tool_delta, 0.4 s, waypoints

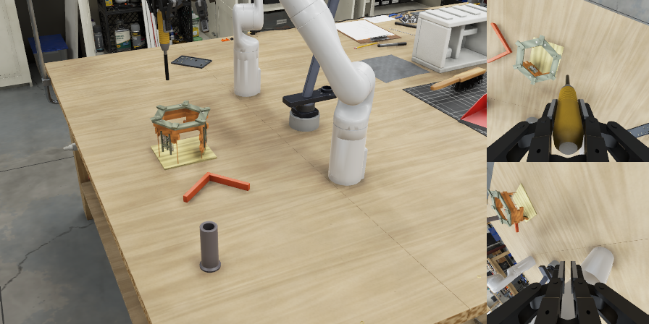R -138 576 1922, 18 80 -58, 7 57 82, 8. L -231 456 1548, 0 100 0, -67 -1 75, 30. Camera 827, 0 51 86, 100 0 0

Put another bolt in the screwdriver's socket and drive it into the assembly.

R496576461491509550501 L500500499500500500470
